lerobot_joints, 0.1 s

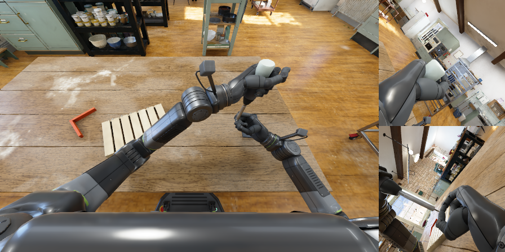R joints -11 39 -2 112 140 -41 -1, 373 -171 924, -6 97 21, 100 6 0, 0, tips 19 41 105, 20 52 106, 7 45 62, -10 43 56, -22 42 51. L joints 44 -1 -51 113 42 -32 87, 345 -234 1128, -38 -92 11, -92 36 -15, 0, tips 35 -63 103, 20 -37 69, 5 -35 69, -9 -31 64, -21 -30 62. Torso joints 251. Base. Head 0 53. Camera 102 -2 1325, 53 0 -85, 0 -100 0
{"right_j1.pos": -10.7, "right_j2.pos": 39.4, "right_j3.pos": -1.8, "right_j4.pos": 112.4, "right_j5.pos": 140.0, "right_j6.pos": -41.4, "right_j7.pos": -1.5, "right_grip.pos": 0, "right_thumb_x.pos": 18.7, "right_thumb_y.pos": 41.4, "right_thumb_z.pos": 105.4, "right_index_x.pos": 19.7, "right_index_y.pos": 51.6, "right_index_z.pos": 106.3, "right_middle_x.pos": 6.8, "right_middle_y.pos": 45.2, "right_middle_z.pos": 62.4, "right_ring_x.pos": -10.2, "right_ring_y.pos": 43.1, "right_ring_z.pos": 55.8, "right_little_x.pos": -22.0, "right_little_y.pos": 42.1, "right_little_z.pos": 51.1, "left_j1.pos": 44.2, "left_j2.pos": -0.5, "left_j3.pos": -51.2, "left_j4.pos": 113.1, "left_j5.pos": 41.9, "left_j6.pos": -32.4, "left_j7.pos": 87.1, "left_grip.pos": 0, "left_thumb_x.pos": 34.9, "left_thumb_y.pos": -63.3, "left_thumb_z.pos": 102.8, "left_index_x.pos": 19.7, "left_index_y.pos": -36.6, "left_index_z.pos": 68.8, "left_middle_x.pos": 5.4, "left_middle_y.pos": -35.1, "left_middle_z.pos": 68.6, "left_ring_x.pos": -9.1, "left_ring_y.pos": -31.3, "left_ring_z.pos": 64.2, "left_little_x.pos": -21.5, "left_little_y.pos": -30.0, "left_little_z.pos": 62.2, "t1.pos": 250.7, "forward.pos": 0.0, "left.pos": 0.0, "turn_left.pos": 0.0, "pan.pos": 0.1, "tilt.pos": 53.3}

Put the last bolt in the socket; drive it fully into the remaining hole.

{"right_j1.pos": -10.7, "right_j2.pos": 39.3, "right_j3.pos": -1.7, "right_j4.pos": 112.4, "right_j5.pos": 140.1, "right_j6.pos": -41.5, "right_j7.pos": -1.5, "right_grip.pos": 1, "right_thumb_x.pos": 19.1, "right_thumb_y.pos": 45.6, "right_thumb_z.pos": 102.8, "right_index_x.pos": 20.1, "right_index_y.pos": 48.5, "right_index_z.pos": 104.5, "right_middle_x.pos": 6.8, "right_middle_y.pos": 44.4, "right_middle_z.pos": 63.1, "right_ring_x.pos": -10.7, "right_ring_y.pos": 42.6, "right_ring_z.pos": 55.9, "right_little_x.pos": -21.6, "right_little_y.pos": 42.1, "right_little_z.pos": 51.2, "left_j1.pos": 45.0, "left_j2.pos": -1.0, "left_j3.pos": -50.5, "left_j4.pos": 113.6, "left_j5.pos": 41.6, "left_j6.pos": -34.2, "left_j7.pos": 87.8, "left_grip.pos": 0, "left_thumb_x.pos": 34.0, "left_thumb_y.pos": -65.3, "left_thumb_z.pos": 101.7, "left_index_x.pos": 20.1, "left_index_y.pos": -45.6, "left_index_z.pos": 55.8, "left_middle_x.pos": 4.7, "left_middle_y.pos": -46.2, "left_middle_z.pos": 58.7, "left_ring_x.pos": -10.3, "left_ring_y.pos": -43.3, "left_ring_z.pos": 53.6, "left_little_x.pos": -21.8, "left_little_y.pos": -41.1, "left_little_z.pos": 46.4, "t1.pos": 250.8, "forward.pos": 0.0, "left.pos": 0.0, "turn_left.pos": 0.0, "pan.pos": 0.1, "tilt.pos": 53.3}
